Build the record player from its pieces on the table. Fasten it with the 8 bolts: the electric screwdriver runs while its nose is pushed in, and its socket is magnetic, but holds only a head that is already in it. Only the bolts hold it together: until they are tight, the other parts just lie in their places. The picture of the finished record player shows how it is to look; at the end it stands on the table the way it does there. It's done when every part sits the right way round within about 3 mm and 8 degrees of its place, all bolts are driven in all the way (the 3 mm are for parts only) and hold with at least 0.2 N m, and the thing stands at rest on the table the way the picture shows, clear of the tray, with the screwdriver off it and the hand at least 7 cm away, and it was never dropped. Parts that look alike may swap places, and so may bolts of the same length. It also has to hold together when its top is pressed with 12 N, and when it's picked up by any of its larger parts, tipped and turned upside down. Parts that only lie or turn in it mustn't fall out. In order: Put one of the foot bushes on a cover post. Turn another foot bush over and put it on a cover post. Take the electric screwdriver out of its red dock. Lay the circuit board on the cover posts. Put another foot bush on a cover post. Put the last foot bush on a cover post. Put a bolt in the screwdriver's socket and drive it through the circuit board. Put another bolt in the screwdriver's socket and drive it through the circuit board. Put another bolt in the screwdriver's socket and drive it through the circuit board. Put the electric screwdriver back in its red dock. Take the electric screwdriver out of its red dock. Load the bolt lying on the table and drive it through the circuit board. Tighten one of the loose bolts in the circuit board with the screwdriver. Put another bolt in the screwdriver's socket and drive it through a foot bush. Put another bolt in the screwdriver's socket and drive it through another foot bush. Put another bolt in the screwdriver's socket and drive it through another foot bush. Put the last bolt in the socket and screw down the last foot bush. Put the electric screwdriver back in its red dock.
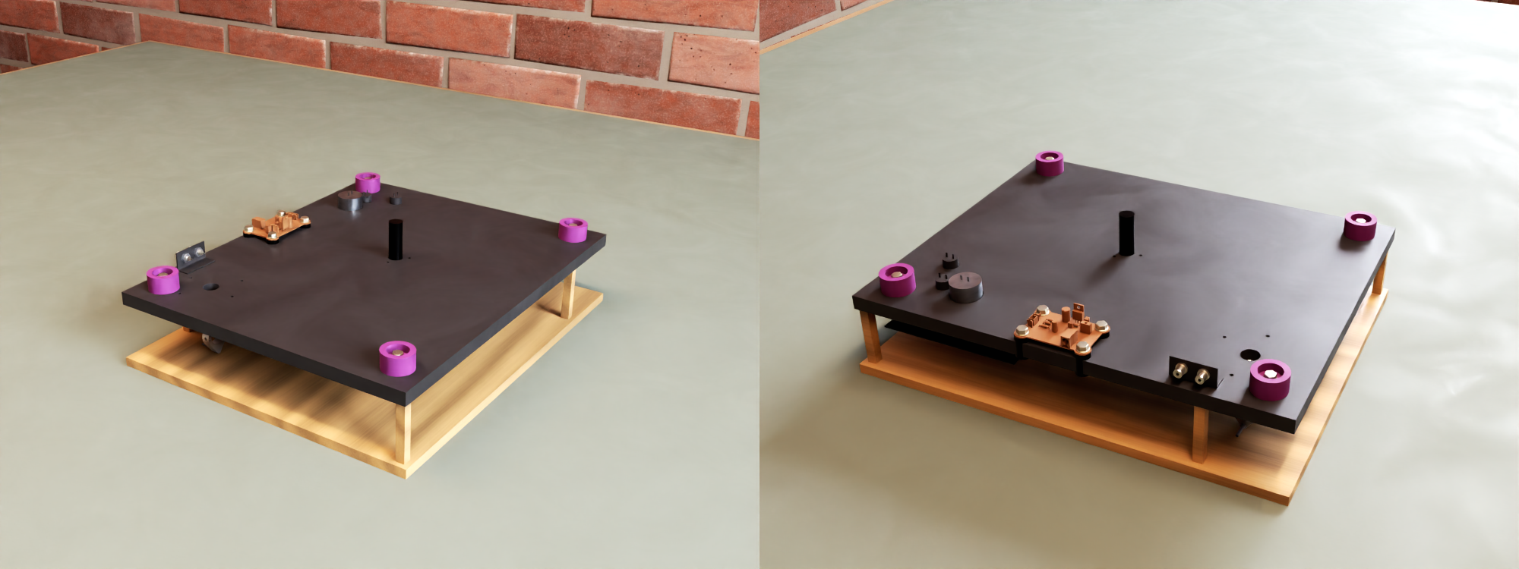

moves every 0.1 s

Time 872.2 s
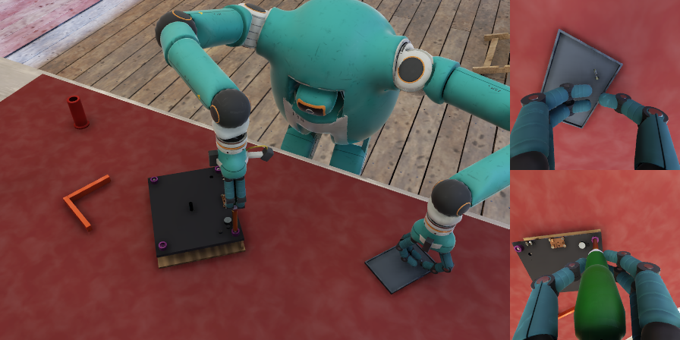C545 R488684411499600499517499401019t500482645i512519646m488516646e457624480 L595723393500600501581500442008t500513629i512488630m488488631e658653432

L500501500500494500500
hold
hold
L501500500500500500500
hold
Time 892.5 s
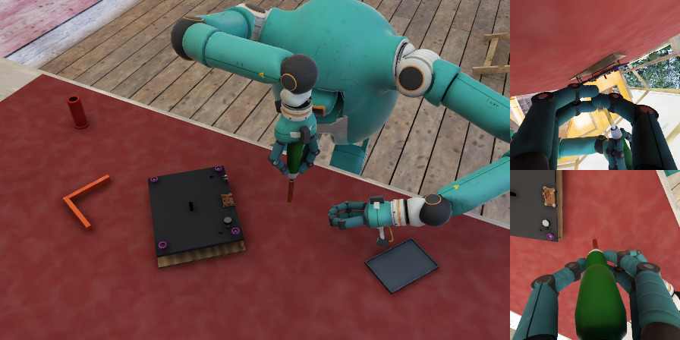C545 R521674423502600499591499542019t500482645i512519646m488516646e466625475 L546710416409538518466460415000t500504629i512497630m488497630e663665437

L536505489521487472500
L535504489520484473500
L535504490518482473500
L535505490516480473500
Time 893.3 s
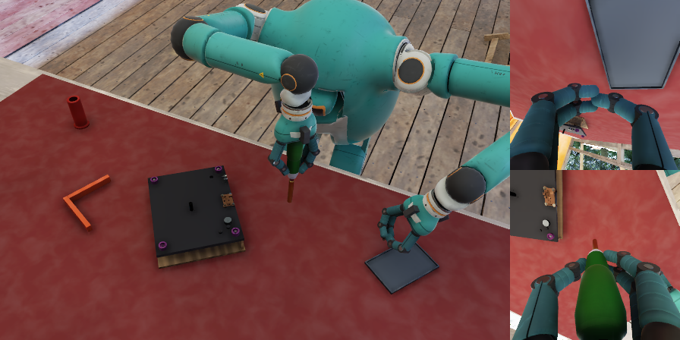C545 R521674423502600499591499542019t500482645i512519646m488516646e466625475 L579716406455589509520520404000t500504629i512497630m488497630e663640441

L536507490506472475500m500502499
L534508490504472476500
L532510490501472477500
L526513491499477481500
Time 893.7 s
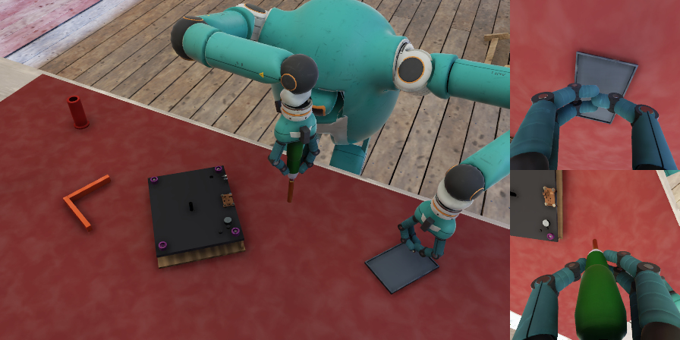C545 R521674423502600499591499542019t500482645i512519646m488516646e466625475 L595720401488599502563510423000t500504629i512497630m488497630e662641440

L518516494499484487500
L509515497499491493500
L503511500
L500506501
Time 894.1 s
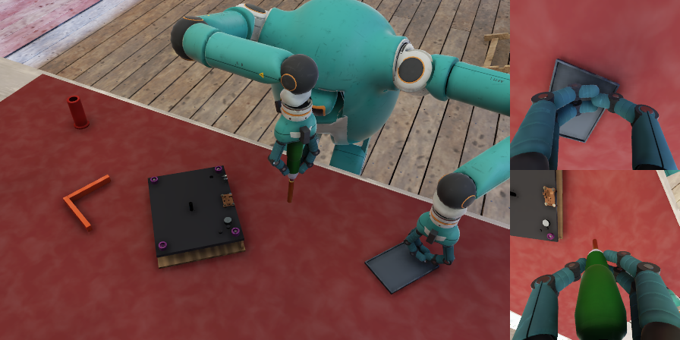C545 R521674423502600499591499542019t500482645i512519646m488516646e466625475 L601726399500600500575500434000t500504629i512497630m488497630e661645437

hold
hold
hold
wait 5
L500503500
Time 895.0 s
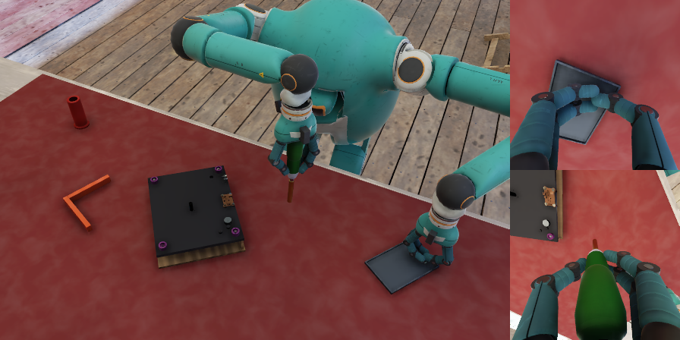C545 R521673423502600499591499542019t500482645i512519646m488516646e466625475 L601726399500600500575500434000t500504629i512497630m488497630e661646437

L500506500
L500508500
L499507500501500500500t500498499i500502499m500501499
Lt500501499i500499499m500498499
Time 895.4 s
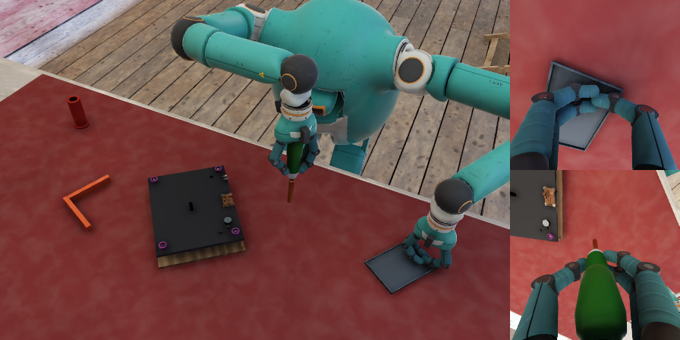C545 R521673423502600499591499542019t500482645i512519646m488516646e466625475 L600729399500600501575501434000t500504629i512497630m488497630e661647436

Lt500506500i500494500m500494500
Lt500509501i500492500m500491501
hold
Rm500484493
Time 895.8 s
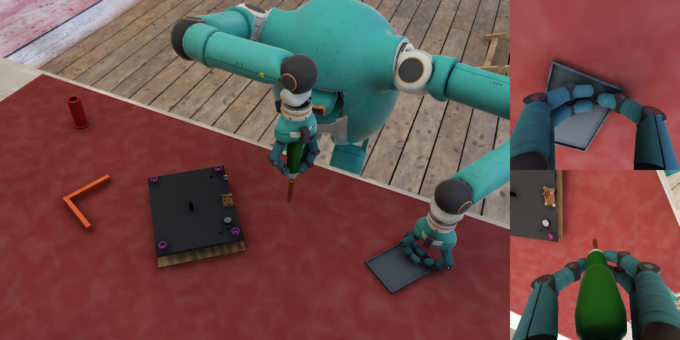C545 R521674423502600499591499542019t500482645i512519646m488516646e466625475 L600729399500600501575500434006t500512630i512489630m488489631e661648436

hold
hold
L500499500
L500494501
L500490501
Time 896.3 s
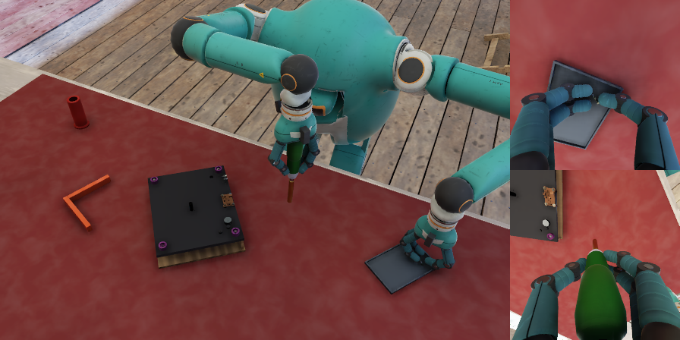C545 R521674423502600499591499542019t500482645i512519646m488516646e466625475 L600728399500600500575500434008t500513630i512488630m488488631e661647436

L500493500
L499498500
hold
hold
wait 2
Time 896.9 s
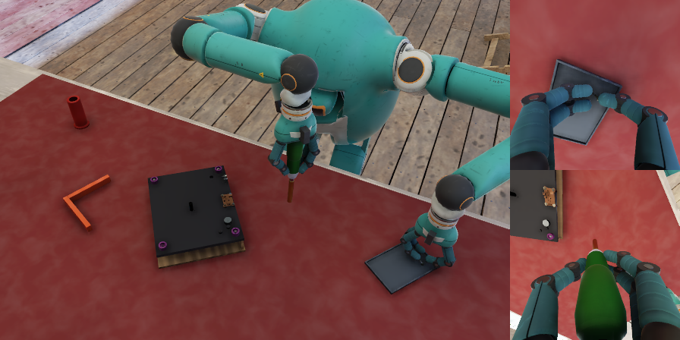C545 R521673423502600499591499542019t500482645i512519646m488516646e466625475 L600727399500600501575500434008t500513630i512488630m488488631e661646437

L499499499
L494496493
L490494488
L489494487
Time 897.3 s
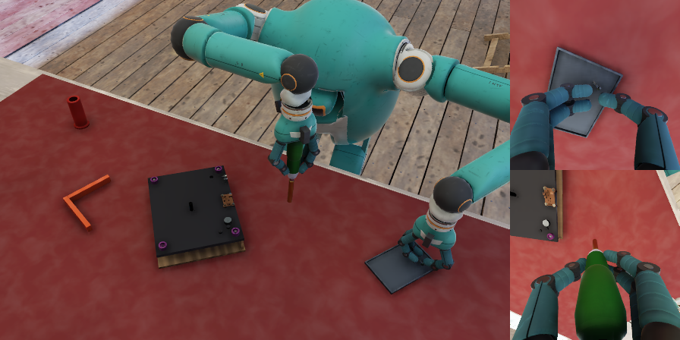C545 R521674423502600499591499542019t500482645i512519646m488516646e466625475 L597725396500600501575501434008t500513630i512488630m488488631e659649435

L490494489
L494496494
hold
hold
hold
L500500500
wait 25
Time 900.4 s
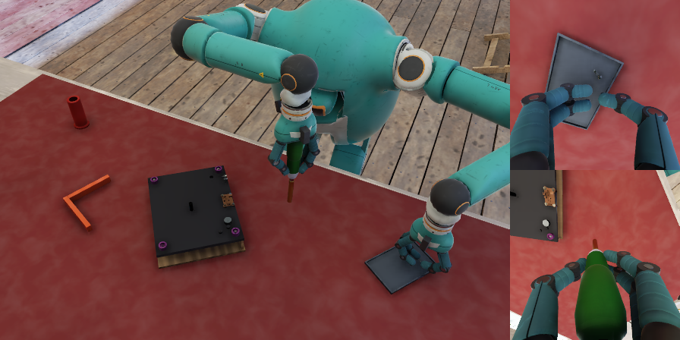C545 R521674423502600499591499542019t500482645i512519646m488516646e466625475 L595723393500600501575500434008t500513630i512488630m488488631e657651432

L502501502500497500500
L505504506500491500500
L507505509499487500500
L507505509499486500500
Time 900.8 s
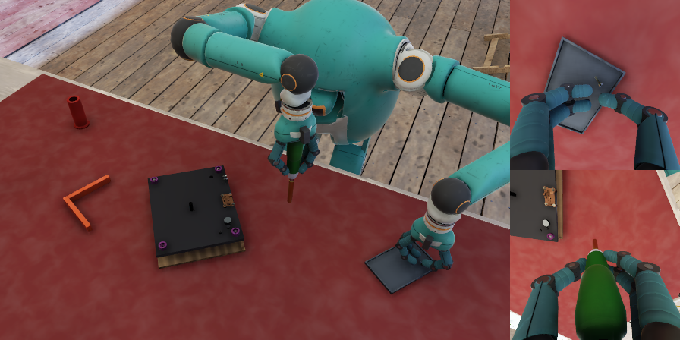C545 R521674423502600499591499542019t500482645i512519646m488516646e466625475 L597725396500600500582500443008t500513630i512488630m488488631e659649434

L507505509500486500500
L508506510500487500500
L505507508500490500500
L502507504
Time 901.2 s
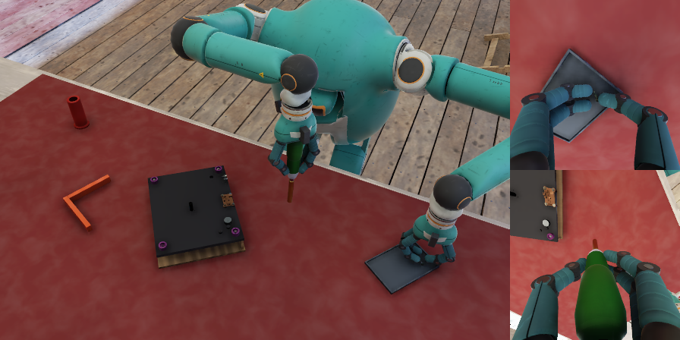C545 R521673423502600499591499542019t500482645i512519646m488516646e466625475 L600728399500600500591500459008t500513630i512488630m488488631e661647436

L500507500
L500506500500500500500
L501503500
hold
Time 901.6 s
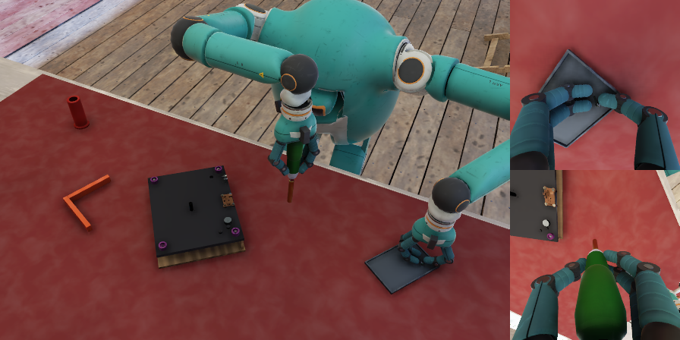C545 R521673423502600499591499542019t500482645i512519646m488516646e466625475 L600730400500600500592500460007t500513629i512489630m488488631e661648436

hold
Lt500495500i500504500m500504500
Lt500494500i500505500m500505500
Lm500505500
Lt500496500i500505500m500505500
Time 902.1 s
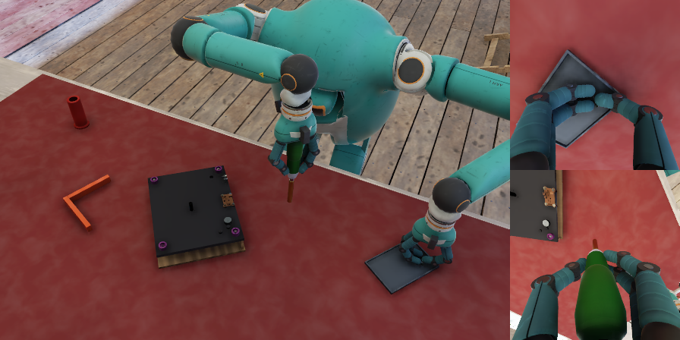C545 R521674423502600499591499542019t500482645i512519646m488516646e466625475 L600730400500600500592500460000t500508629i512493630m488492630e661648436

L500501500t500500499i500501499m500501499
L500500500t500497497i500503498m500503498
L500498500t500493496i500505497m500505497
L500495500t500493496i500506497m500506497
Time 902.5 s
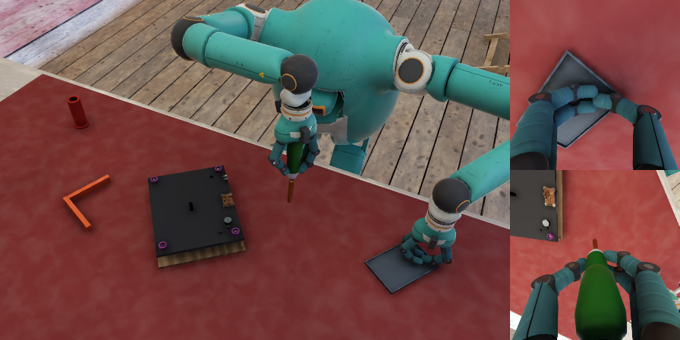C545 R521674423502600499591499542019t500482645i512519646m488516646e466625475 L600729400500600500592500460000t500505627i512496629m488495629e661648436

L500493500t500496498i500503499m500503499
L500495500t500496498i500503499m500504499
Lm500504498
Lt500495497i500504498m500505498
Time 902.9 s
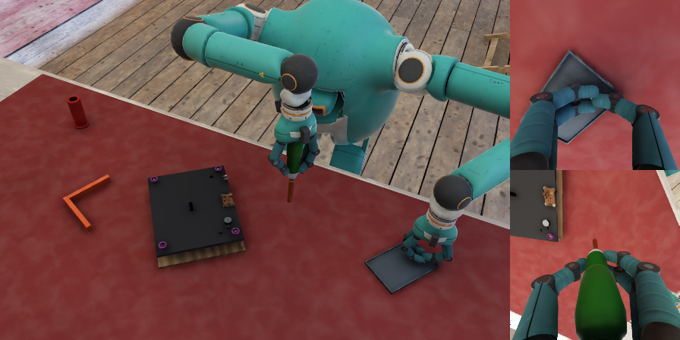C545 R521673423502600499591499542019t500482645i512519646m488516646e466625475 L600728400500600500592500460000t500504628i512497629m488496629e661647437

Lt500494496i500505498
Lm500506497
hold
hold
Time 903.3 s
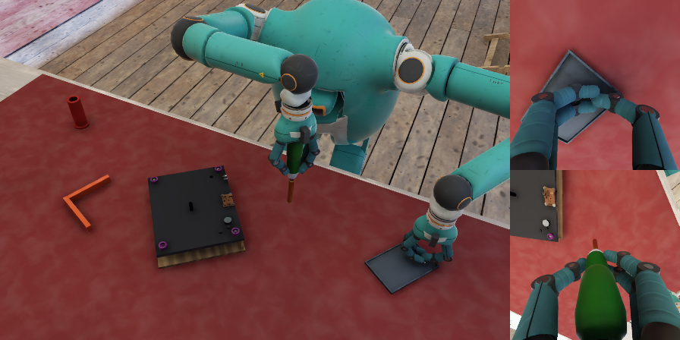C545 R521673423502600499591499542019t500482645i512519646m488516646e466625475 L600728400500600500592500460000t500504628i512497629m488496630e661647437

hold
hold
hold
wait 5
R500498500 L498499502500502502500
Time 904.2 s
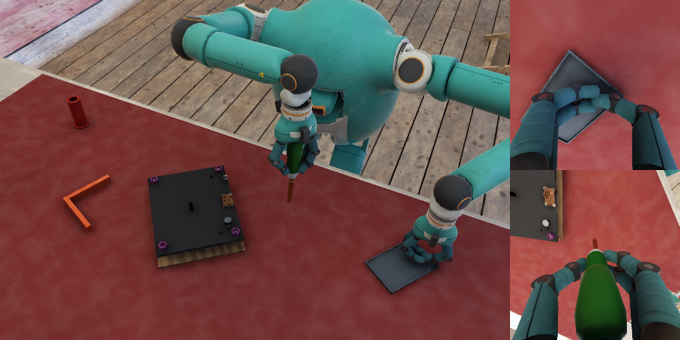C545 R521674423502600499591499542019t500482645i512519646m488516646e466625475 L600728400500600500592500460000t500504628i512497629m488496630e661647437

R500493500e502494502 L492497509501510507500t500494497
R499489500499500498500 L486494516502517511500
R494487499498500493500 L482492519501521514500t500495497m500505497
R489489498498500488500 L478491519499524517500i500503498
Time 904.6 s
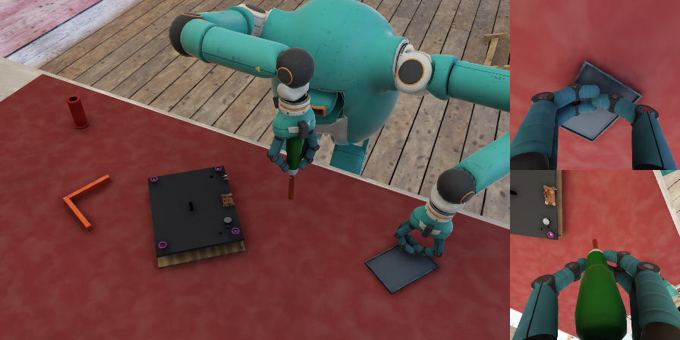C545 R520670423507600497590495542019t500482645i512519646m488516646e463624476 L594725406485599503579514441000t500504628i512497629m488496630e663642440

R487496498498500487500 L474492521497526520500m500504498
R489502499498500489500 L472492521496528522500
R495505500499500493500 L471492520493528522500
R499506500 L470491517491527523500t500496497
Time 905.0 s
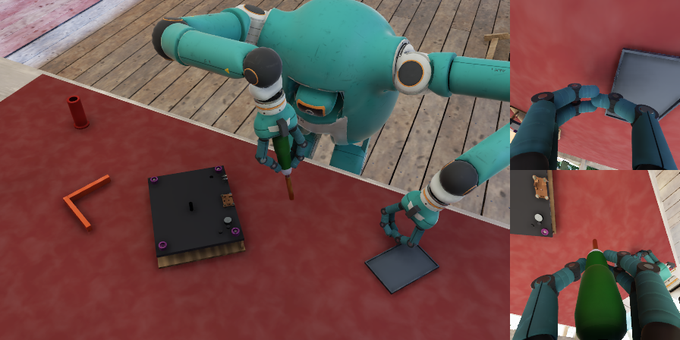C545 R516670422522597495589482543019t500482645i512519646m488516646e454628480 L581721415457590508542528413000t500504628i512497629m488496630e664637444

R501504500 L469491516489527524500
L467491513487525524500
L465491511485523524500
L464491510483522525500
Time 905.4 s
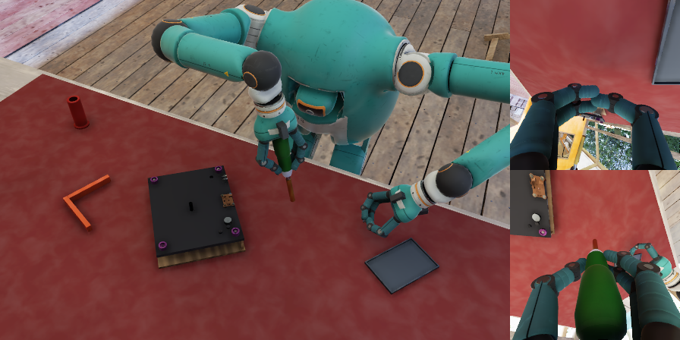C545 R516671422523597495589482543019t500482645i512519646m488516646e454629480 L566717421432572514497517401000t500504628i512497629m488496630e664639443

L463493508481521526500
L462494506479519526500e496534486
L462494505478516526500
L461494504476514526500
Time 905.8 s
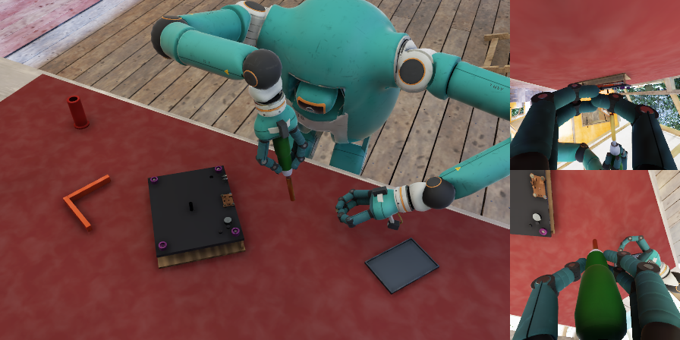C545 R516670422523597494589482543019t500482645i512519646m488516646e454627480 L548713424413546518470479407000t500504628i512497629m488497630e663654437

L459495502476511526500
L458492499476509525500t500496498
L462493498477506523500e480566499
L466494498479504521500
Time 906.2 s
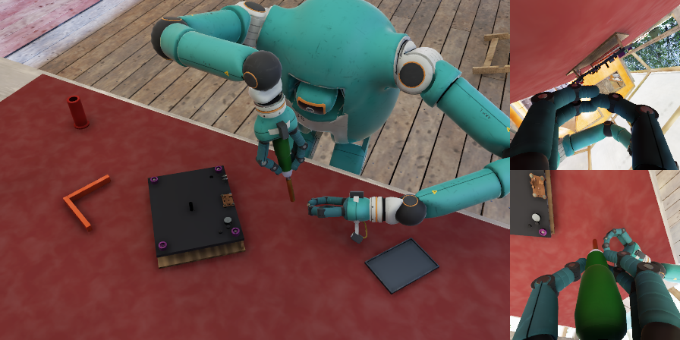C545 R516671422523597495589482543019t500482645i512519646m488516646e454629480 L530710424404517520473438426000t500504628i512497629m488497630e656683436

L470494497482502519500i500503499
R500496500 L476493496485501516500
L487499499492500508500t500497498
hold
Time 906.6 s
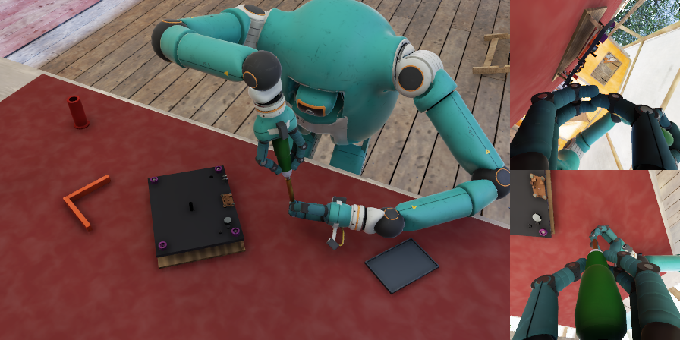C545 R516671422523597495589482543019t500482645i512519646m488516646e454629480 L520707423402500521488419442000t500503628i512497630m488497630e647701438

hold
hold
hold
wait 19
R499500501
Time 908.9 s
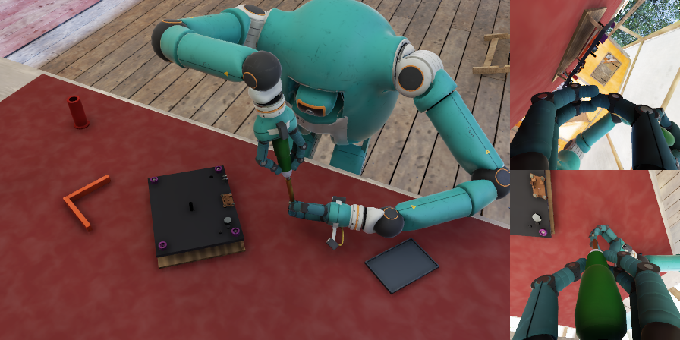C545 R516671422523597495589482543019t500482645i512519646m488516646e454629480 L520707423402500520488420442000t500504628i512497630m488497630e647701438

R498503503
R496506505
R495508506
R496507505e494500504
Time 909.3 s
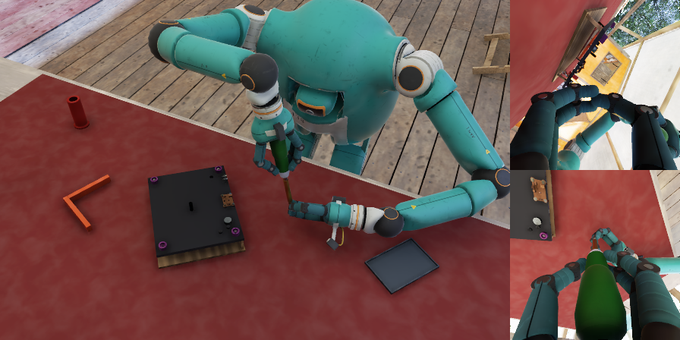C545 R515674424523597495589482543019t500482645i512519646m488516646e451631481 L520707423402500520488420442000t500504628i512497630m488497630e647701438

R499505502 L500499500
hold
R500501500
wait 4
R500500500
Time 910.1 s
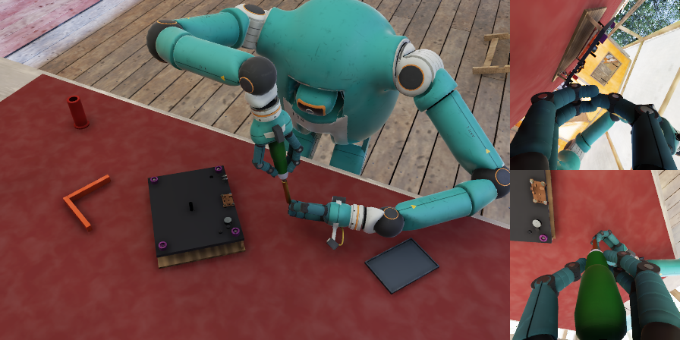C545 R514675425523597495589482543019t500482645i512519646m488516646e450630482 L520707423402500520488420442000t500503628i512497630m488497630e647701439

hold
hold
hold
hold
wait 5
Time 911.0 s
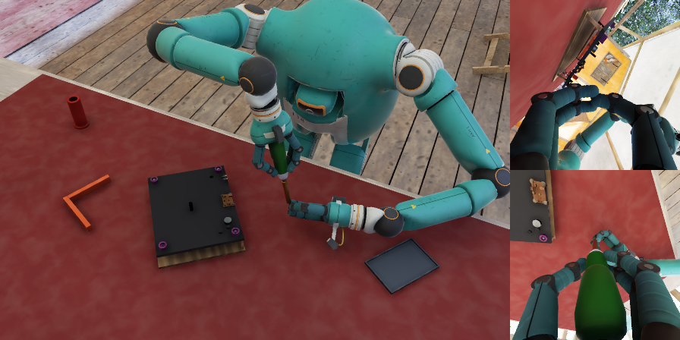C545 R514675425523597495589482543019t500482645i512519646m488516646e450630482 L520707423402500520488420442000t500503628i512497630m488496630e647701439

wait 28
R501499500
R502499500
R502499499
R504499498501500503500
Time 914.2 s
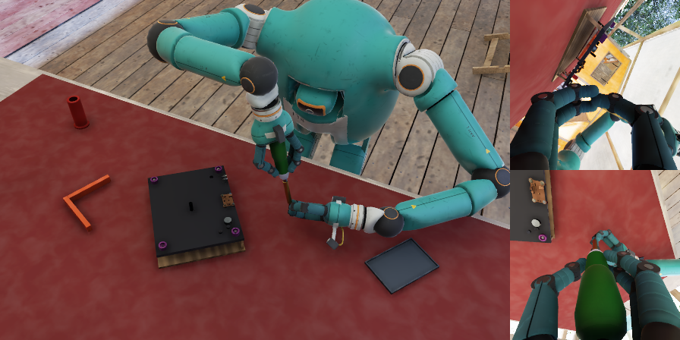C545 R515675425523597495589482543019t500482645i512519646m488516646e451630481 L520707423402500520488419442000t500503628i512497630m488497630e647701439

R507498498502500506500
R510497497503502508500
R511498498503507509500
R510499498503517509500
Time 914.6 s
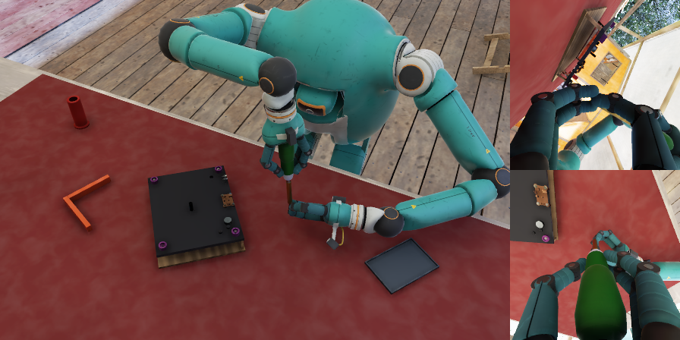C545 R519675424511599498592490538019t500482645i512519646m488516646e459627477 L520707423402500520488420442000t500503628i512497630m488497630e647701439

R507499498504530507500e519487495
R504499499503541504500
R501499501501547502500
R499501502501549500500e502490505
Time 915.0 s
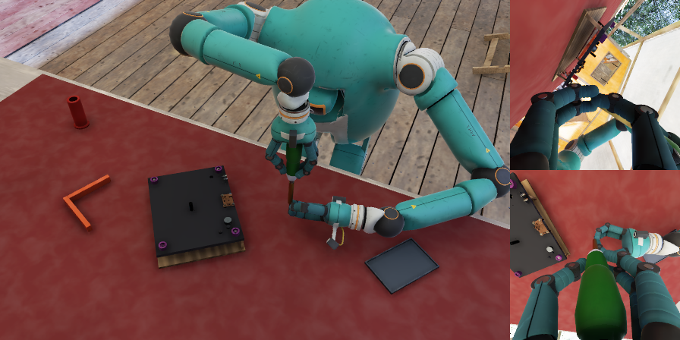C545 R520675423503600499598497481019t500482645i512519646m488516646e465623476 L520707423402500521488420442000t500503628i512497630m488497630e647701439

R499499502501550500500
R500499502501550500500
R500498501500550500500e503488504 Lm500503498
R499501501501550500500
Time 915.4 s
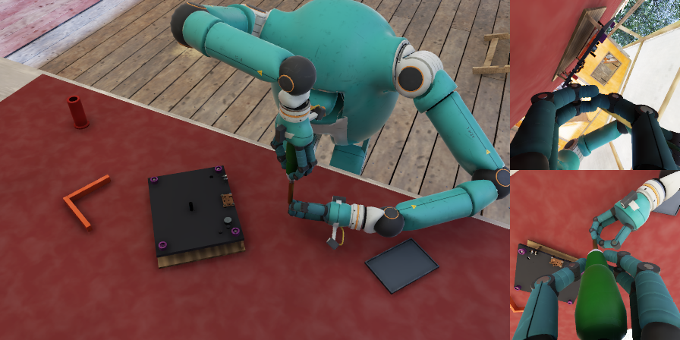C545 R520675424501600498558498418019t500482645i512519646m488516646e466618478 L520707423402500520488419442000t500503628i512497630m488497630e647701438

R500500501501550500500e506488504 Lt500494496i500506497m500506497
R501500501500534500500 Lt500497498i500503498m500503498
R500499500500510500500 Lt500498499i500502499
R499499500500497500500
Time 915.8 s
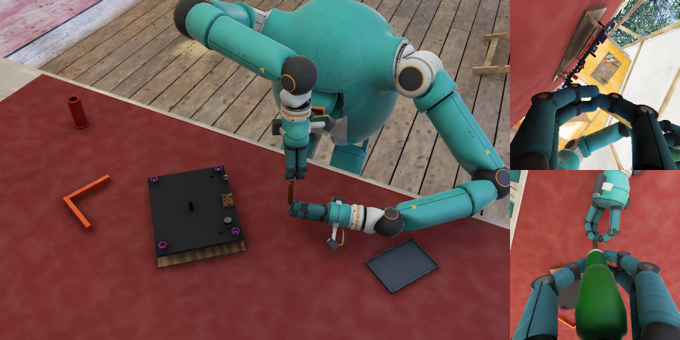C545 R520675424500600498513498401019t500482645i512519646m488516646e468615479 L520707423402500520488420442000t500503628i512497630m488497630e647701438

R499498500
R500497500
hold
hold
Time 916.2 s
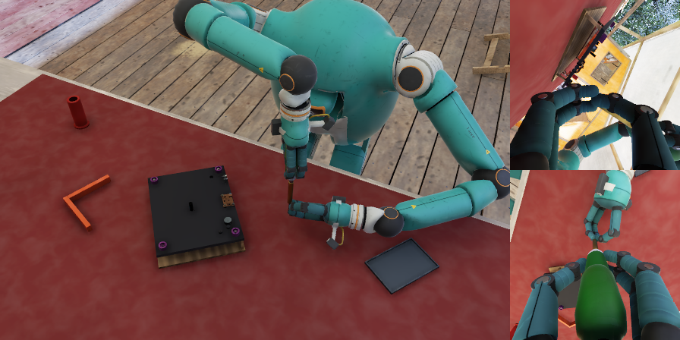C545 R520675424500600499516499401019t500482645i512519646m488516646e468615479 L520707423402500520488420442000t500504628i512497630m488497630e647701438

hold
hold
hold
hold
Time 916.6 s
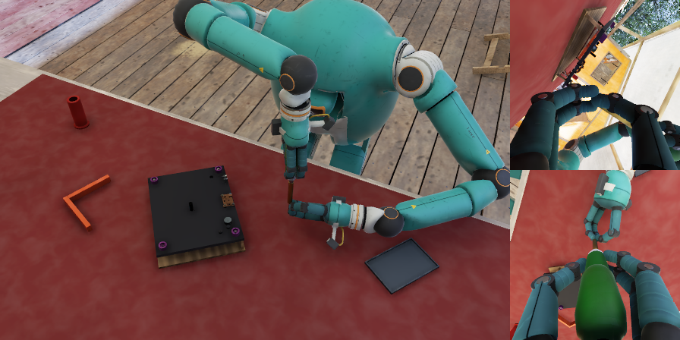C545 R520675424500600499516498401019t500482645i512519646m488516646e468615479 L520707423402500520488420442000t500504628i512497630m488497630e647701438

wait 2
L500501500
Lt500502500i500498500m500498499
Lt500508501i500493500m500492500
Lt500511501i500490500m500490500
